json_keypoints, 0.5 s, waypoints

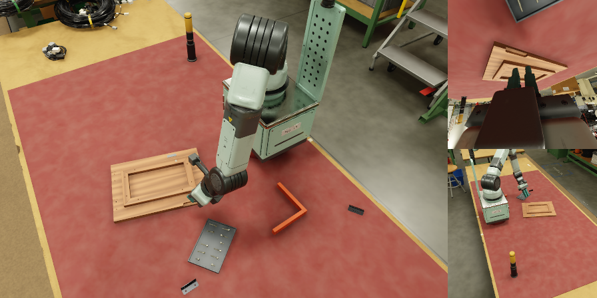R 354 136 847, 23 -50 -83, 91 41 0, 14. Camera 552 655 1690, -33 -57 -76, -86 51 -1
{"arm": {"points": [326.6, 196.0, 946.7, 338.7, 128.9, 846.5, 369.7, 143.0, 846.6]}}

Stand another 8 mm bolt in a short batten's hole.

{"arm": {"points": [309.7, 369.9, 896.3, 362.7, 279.5, 835.4, 389.0, 301.2, 835.5]}}
